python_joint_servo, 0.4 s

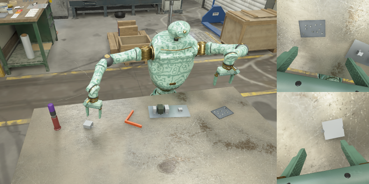R joints 113 83 -115 65 -107 79 -16, 454 -688 79, 15 -9 -98, -42 -91 2, 79. L joints 121 44 -90 99 149 -126 101, 512 216 279, 0 0 -100, 0 -100 0, 110. Torso joints 231. Base. Camera 1581 -617 1090, -79 17 -59, 21 98 1
right.servo_j([1.965, 1.448, -2.010, 1.129, -1.861, 1.371, -0.277])
right.gripper.move(0.079)
left.servo_j([2.113, 0.761, -1.563, 1.722, 2.609, -2.192, 1.760])
left.gripper.move(0.110)
torso.move(0.231)
base.move(0.000, 0.000, 0.000)

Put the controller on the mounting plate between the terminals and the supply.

right.servo_j([1.900, 1.436, -1.983, 0.983, -1.722, 1.251, -0.367])
